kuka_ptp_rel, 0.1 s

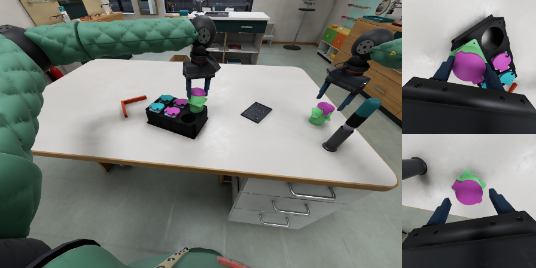R joints 112 68 -109 106 -82 89 -81, 726 -466 111, -1 0 -100, 89 46 0, 84. L joints 101 38 -91 113 101 -97 -76, 673 85 142, -4 8 -100, -48 87 9, 63. Torso joints 459. Base. Camera 142 7 459, 69 8 -72, 12 -99 0

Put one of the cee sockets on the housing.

L: PTP_REL {A1 -0.35, A2 0.66, A3 0.33, A4 0.58, A5 -0.46, A6 1.02, A7 -0.06}
L: GRIP(53.2)
